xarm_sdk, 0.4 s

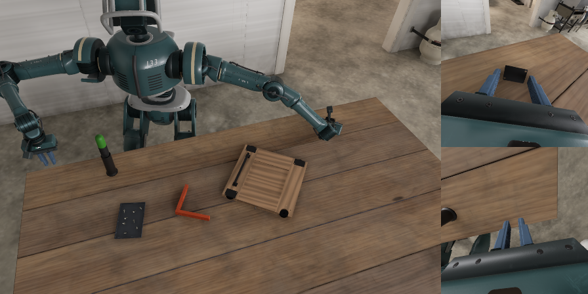R 390 -330 862, 0 0 -100, 35 -94 -1, 18. L -24 834 780, -83 28 -48, 32 95 -1, 58. Base. Camera 1171 401 1847, -68 -5 -73, -8 100 0
right.set_servo_cartesian([390.4, -330.4, 862.5, -179.7, 0.1, 20.7])
right.set_gripper_position(137)
left.set_servo_cartesian([-24.0, 833.6, 779.6, -179.1, -61.4, 160.6])
left.set_gripper_position(448)
base.move(0.0, 0.0, 0.0)

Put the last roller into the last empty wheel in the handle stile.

right.set_servo_cartesian([390.4, -330.5, 862.5, -179.7, 0.1, 20.7])
left.set_servo_cartesian([-26.9, 834.6, 776.6, -179.2, -61.3, 160.6])
base.move(0.0, 0.1, 0.0)
